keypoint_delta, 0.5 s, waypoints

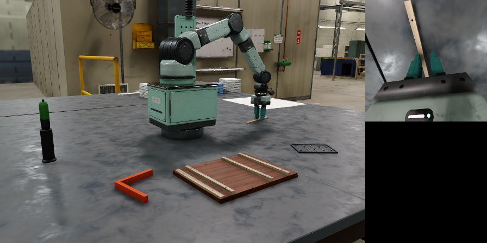R 427 346 1617, 0 100 0, 70 0 -71, 25. Camera 371, 0 22 97, 100 0 0

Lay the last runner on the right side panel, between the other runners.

R493496507
